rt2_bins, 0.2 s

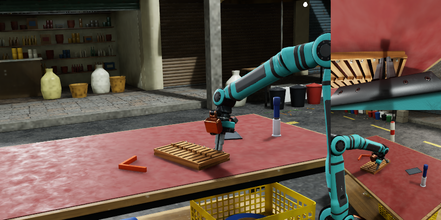R 598 124 46, -11 28 -96, -93 -36 0, 6. Base. Camera -666 1140 532, 85 -50 -19, -52 -85 -5

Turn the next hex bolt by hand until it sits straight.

0 128 130 128 115 121 186 240 128 128 128
